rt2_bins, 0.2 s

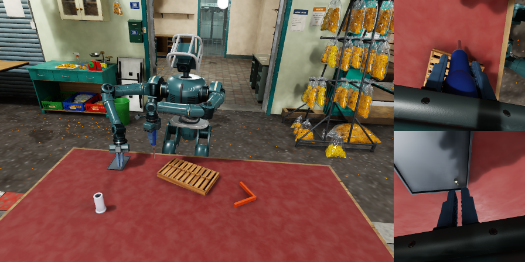R 538 -265 793, 40 14 -91, -34 94 0, 8. L 469 -74 957, 0 -1 -100, -99 16 0, 35. Base. Camera 1544 399 1625, -87 -18 -47, -22 98 3

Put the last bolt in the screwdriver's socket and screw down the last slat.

0 128 128 127 128 128 128 234 128 128 128 128 128 128 255 128 128 128
